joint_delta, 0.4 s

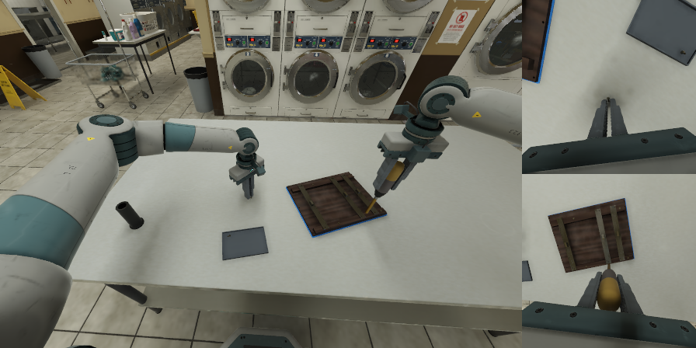R joints 96 60 -89 113 -85 94 54, 543 -345 199, 0 0 -100, 0 -100 0, 35. L joints 87 21 -105 88 -93 74 -66, 637 80 12, 0 0 -100, -72 69 0, 8. Torso joints 649. Base. Camera 138 3 617, 72 4 -70, 5 -100 0

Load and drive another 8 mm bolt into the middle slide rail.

R501499500499501501500490 L498499499498499499499501 B500500500
